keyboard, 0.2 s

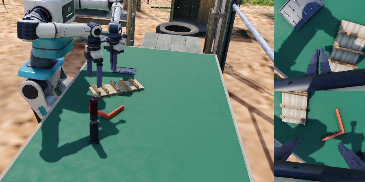R -178 671 1360, 0 100 0, 46 0 -89, 128. L -103 752 1695, 0 100 1, 77 1 -64, 6. Base. Camera 1598, 3 47 88, 100 -6 0

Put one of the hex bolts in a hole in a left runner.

L> a21 r3 s31 k5 e4 j5 x6
